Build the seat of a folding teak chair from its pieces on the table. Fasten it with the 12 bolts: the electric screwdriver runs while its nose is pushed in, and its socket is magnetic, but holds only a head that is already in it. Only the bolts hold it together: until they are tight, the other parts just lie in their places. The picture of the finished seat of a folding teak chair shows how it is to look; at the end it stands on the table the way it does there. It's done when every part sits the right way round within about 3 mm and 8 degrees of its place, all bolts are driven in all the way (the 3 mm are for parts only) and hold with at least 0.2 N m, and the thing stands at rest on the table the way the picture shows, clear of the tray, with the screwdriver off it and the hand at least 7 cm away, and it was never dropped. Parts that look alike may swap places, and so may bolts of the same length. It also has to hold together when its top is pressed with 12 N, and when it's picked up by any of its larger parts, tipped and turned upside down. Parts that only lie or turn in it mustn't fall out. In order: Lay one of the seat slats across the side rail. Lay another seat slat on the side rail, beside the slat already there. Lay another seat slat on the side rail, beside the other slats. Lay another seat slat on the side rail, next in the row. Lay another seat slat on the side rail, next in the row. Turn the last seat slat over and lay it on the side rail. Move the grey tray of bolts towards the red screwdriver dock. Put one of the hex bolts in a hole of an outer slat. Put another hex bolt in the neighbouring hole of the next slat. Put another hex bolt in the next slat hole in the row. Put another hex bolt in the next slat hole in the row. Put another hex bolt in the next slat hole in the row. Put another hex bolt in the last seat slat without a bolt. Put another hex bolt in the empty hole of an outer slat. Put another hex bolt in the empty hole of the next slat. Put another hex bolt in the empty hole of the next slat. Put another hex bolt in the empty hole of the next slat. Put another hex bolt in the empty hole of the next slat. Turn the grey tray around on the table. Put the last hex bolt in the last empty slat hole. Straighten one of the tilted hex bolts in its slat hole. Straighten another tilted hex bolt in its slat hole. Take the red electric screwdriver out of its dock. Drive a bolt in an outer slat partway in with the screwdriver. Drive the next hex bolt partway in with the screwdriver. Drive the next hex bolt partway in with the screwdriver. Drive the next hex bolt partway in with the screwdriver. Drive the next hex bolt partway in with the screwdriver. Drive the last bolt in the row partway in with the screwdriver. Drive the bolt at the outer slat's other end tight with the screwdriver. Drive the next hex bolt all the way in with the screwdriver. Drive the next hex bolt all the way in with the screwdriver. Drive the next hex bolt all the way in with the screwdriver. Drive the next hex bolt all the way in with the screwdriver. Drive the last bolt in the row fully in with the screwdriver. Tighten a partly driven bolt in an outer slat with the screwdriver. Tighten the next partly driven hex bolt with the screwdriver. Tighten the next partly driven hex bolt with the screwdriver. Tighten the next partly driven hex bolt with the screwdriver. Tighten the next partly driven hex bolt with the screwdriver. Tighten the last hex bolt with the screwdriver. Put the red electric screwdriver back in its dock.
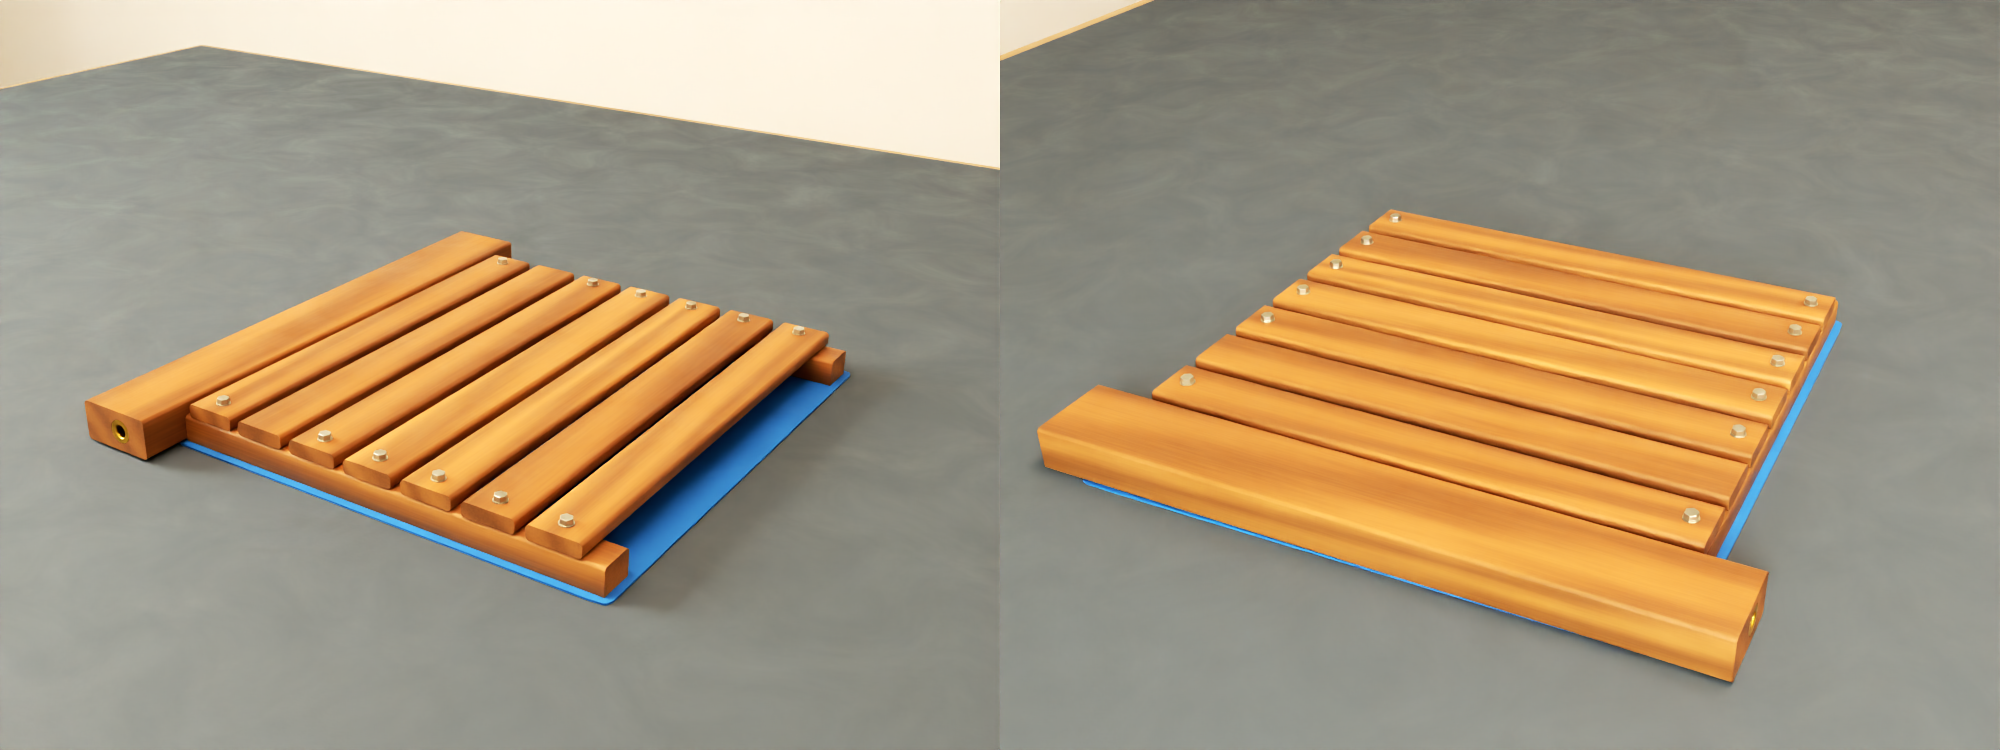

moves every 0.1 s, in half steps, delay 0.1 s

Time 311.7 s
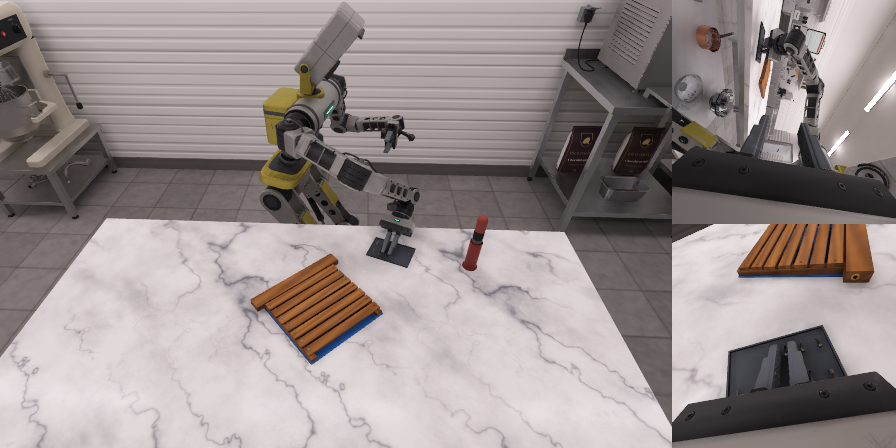C540 R542742495461560431413500549006e514665502 L552709618467499406500400501040e506723701

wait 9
R498500499
R498484499
R496466498
R483454493506506496500
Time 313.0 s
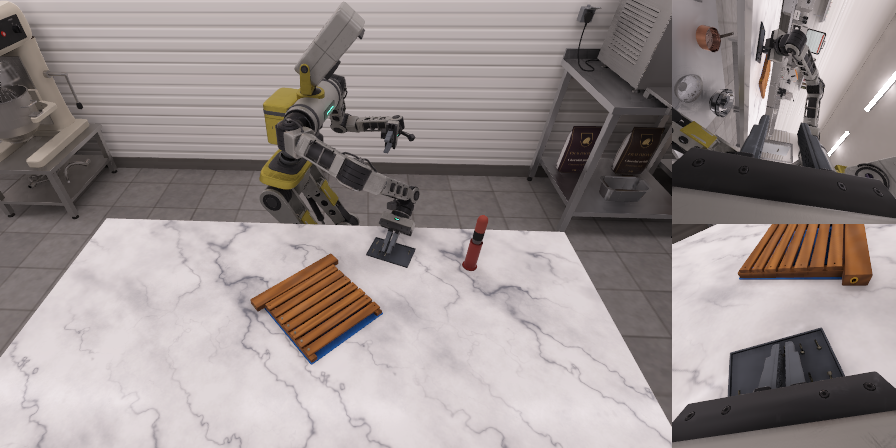C540 R541739494461561431413500549006e514664501 L552709618467499406500400501040e506723701

R466452484512510492500e451458460
R441470469519518486500
R421492461523524481500
R414502458526526478500
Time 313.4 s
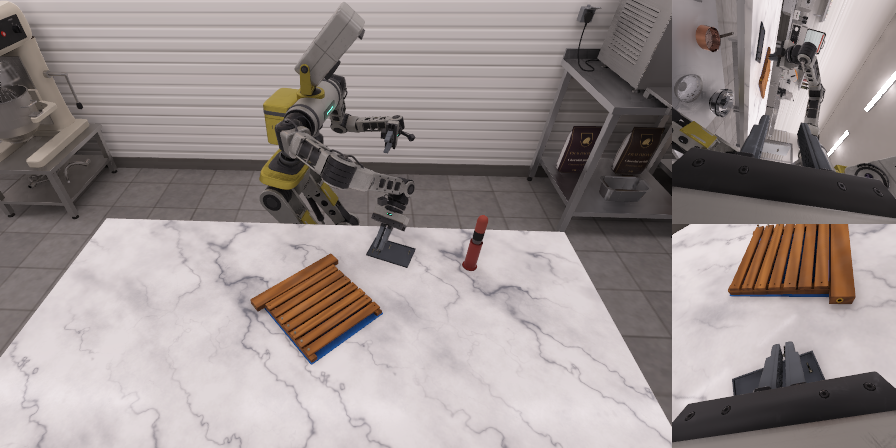C540 R531731490460571442418501558006e502657493 L552709618467499406500400501040e507723701

R414504456529526477500
R415504454527526477500
R413504453525526476500
R415502454524526473500
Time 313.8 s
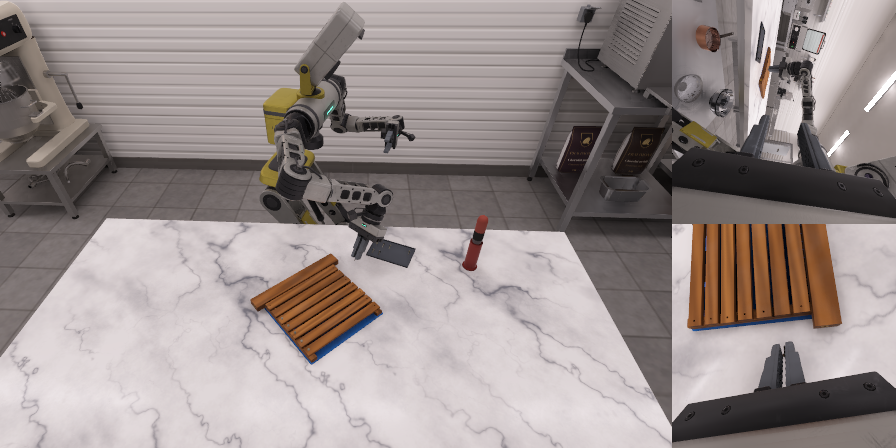C540 R512732480466588466432501573006e471657482 L552709618467499406500400501040e507723701

R417500455520526472500
R418500453519526471500
R418500453519526471500
R418500453519526471500
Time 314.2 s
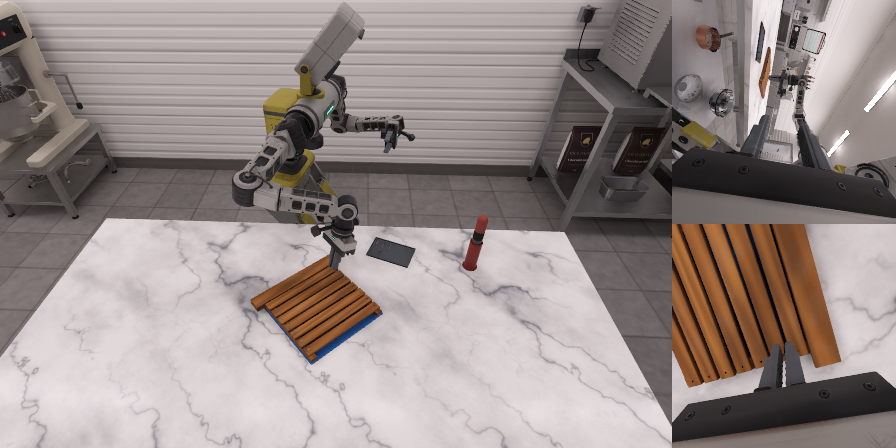C540 R494732470482597487448502585006e437664486 L552709618467499406500400501040e507723701

R418502453518526468500
R420500452514526467500e422542563
R423500451511526468500
R424500449509524467500
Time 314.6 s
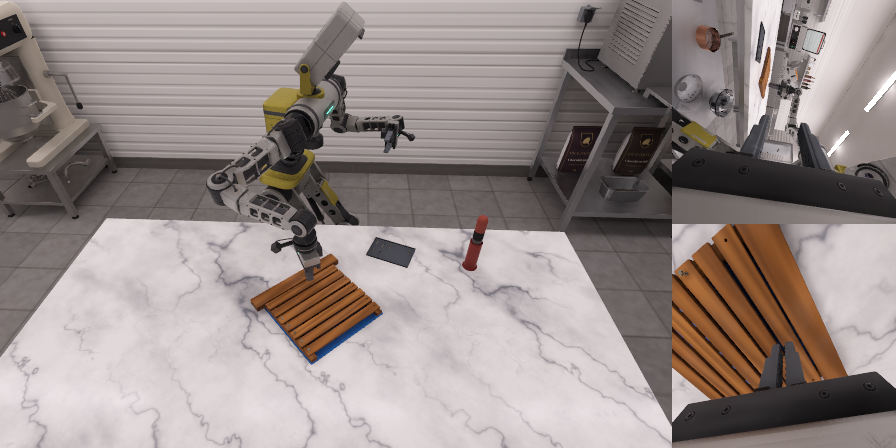C540 R476732459506600500466502594006e416673499 L552709618467499406500400501040e507723701

R423496446508524466500e468534545
R421494445508526464500
R421494450508526466500
R430496456506524470500e494524515
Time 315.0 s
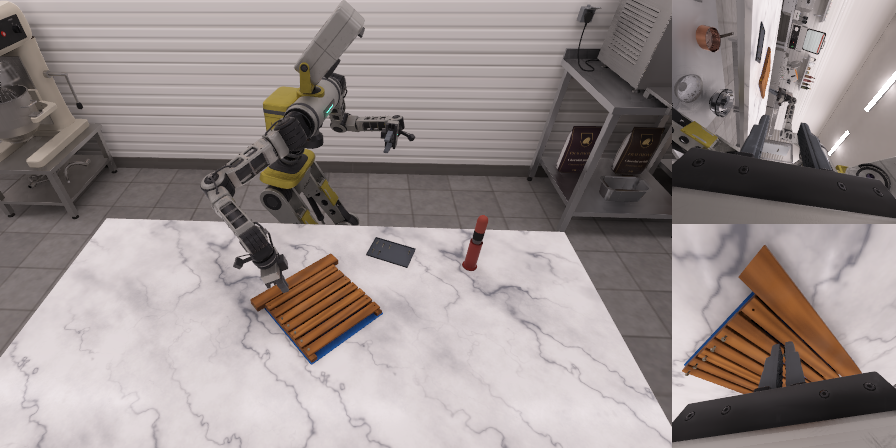C540 R459731447533594503486502599006e408681509 L552709618467499406500400501040e506722701

R443502461504520476500
R465516475502512484500
R488524488
R498520495
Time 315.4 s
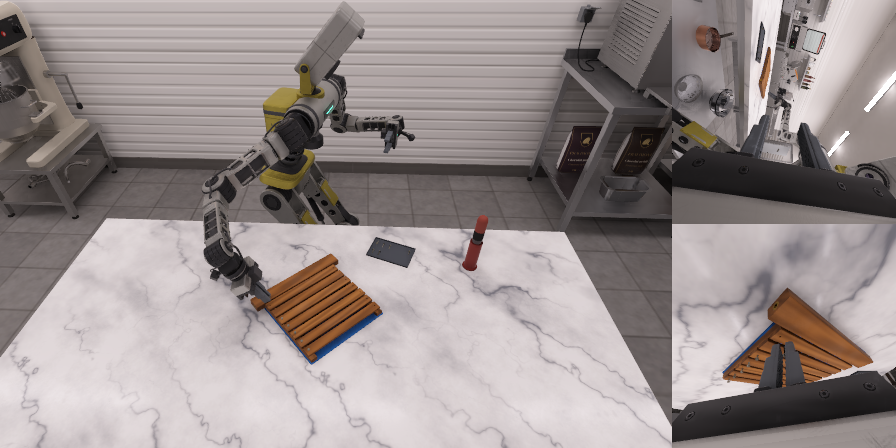C540 R448733441548588501498500600006e408685511 L552709618467499406500400501040e506723701

hold
hold
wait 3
R500502500
R499508497
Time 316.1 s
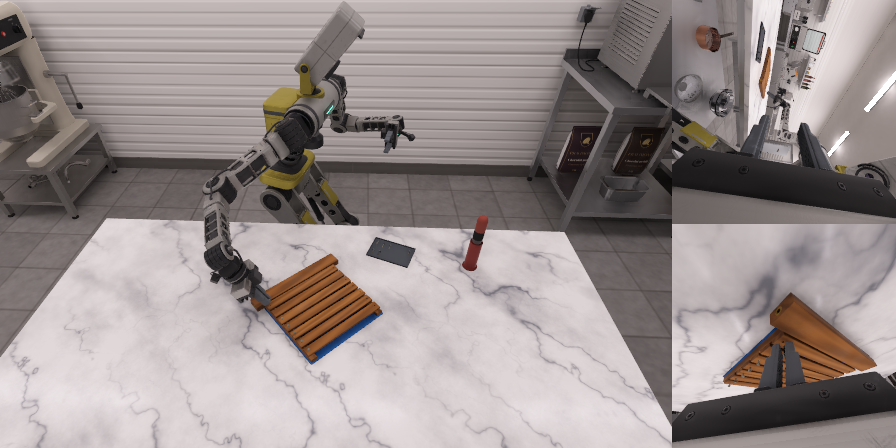C540 R448734440548588501498500600006e408685511 L552709618467499406500400501040e506723701

R500512496
R503512497
R504508500
R504502500
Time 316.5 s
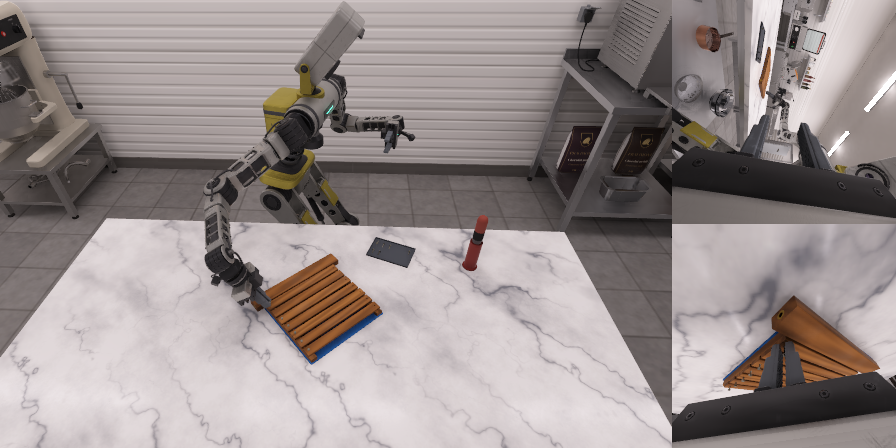C540 R449737440548588501498500600006e409686510 L552709618467499406500400501040e506723701

hold
R498500499
hold
hold
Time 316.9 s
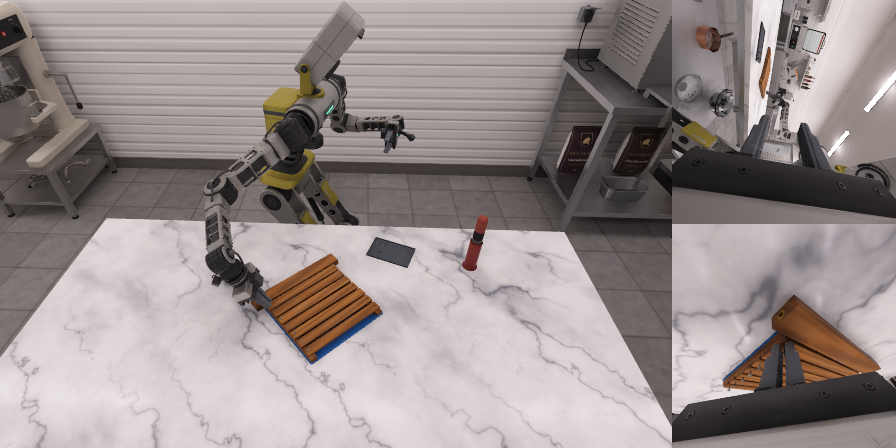C540 R449737439548588501498500600006e409686510 L552709618467499406500400501040e506723701

hold
hold
hold
hold
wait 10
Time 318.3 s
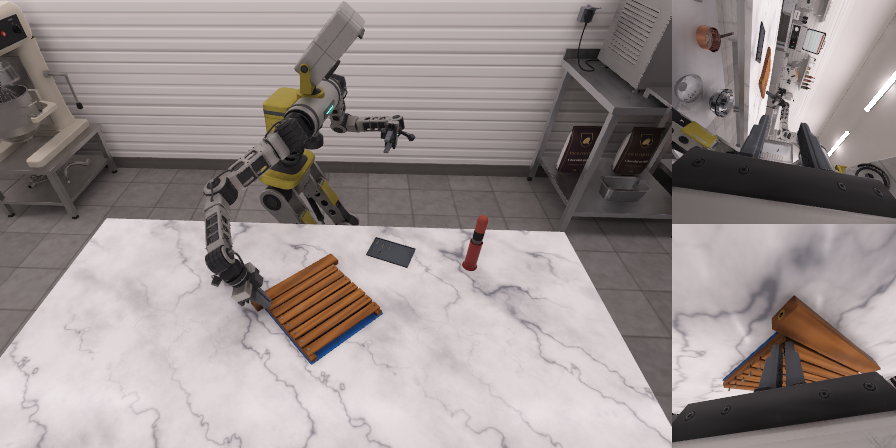C540 R449737439548588501498500600006e409686510 L552709618467499406500400501040e506723701

hold
hold
hold
hold
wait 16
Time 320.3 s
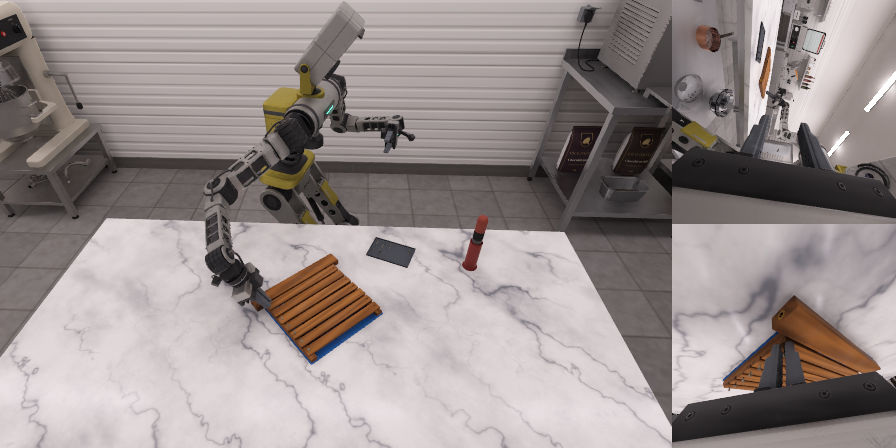C540 R449737439548588501498500600006e409686510 L552709618467499406500400501040e506723701

hold
R497502501
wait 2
R499500502500500500515
R499500502500500500509
